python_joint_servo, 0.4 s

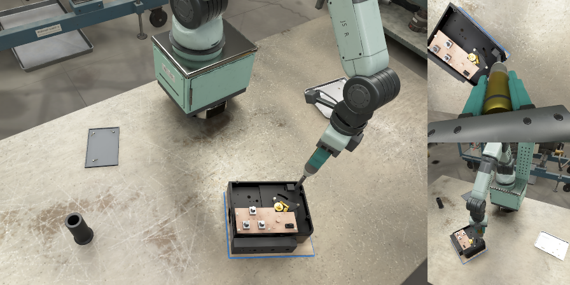R joints -13 36 -11 100 5 48 -20, 481 2 225, -6 -5 -100, -35 94 -2, 33. Camera 662 -489 829, -46 40 -80, 57 82 8
arm.servo_j([-0.224, 0.637, -0.190, 1.743, 0.094, 0.842, -0.352])
arm.gripper.move(0.033)

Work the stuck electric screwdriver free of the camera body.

arm.servo_j([-0.207, 0.637, -0.178, 1.740, 0.108, 0.843, -0.371])
arm.gripper.move(0.001)
